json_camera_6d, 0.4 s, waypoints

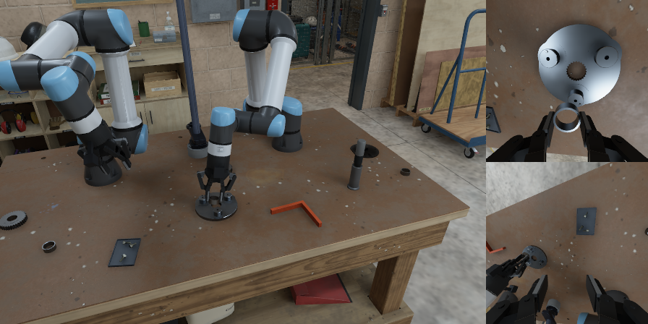R -359 9 992, 21 70 69, -97 20 10, 56. L -97 111 1210, -12 94 33, 98 6 19, 37. Camera 825, -1 -85 -52
{"right": {"position": [-0.359, 0.009, 0.992], "rotation": [0.072, 0.689, -0.721, -0.974, 0.203, 0.097], "gripper": 0.056}, "left": {"position": [-0.097, 0.111, 1.210], "rotation": [-0.158, -0.342, 0.926, 0.980, 0.062, 0.190], "gripper": 0.037}}

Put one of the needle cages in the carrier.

{"right": {"position": [-0.371, 0.004, 0.998], "rotation": [0.045, 0.542, -0.839, -0.998, 0.059, -0.015], "gripper": 0.056}, "left": {"position": [-0.092, 0.131, 1.222], "rotation": [-0.155, -0.419, 0.895, 0.987, -0.036, 0.154], "gripper": 0.028}}
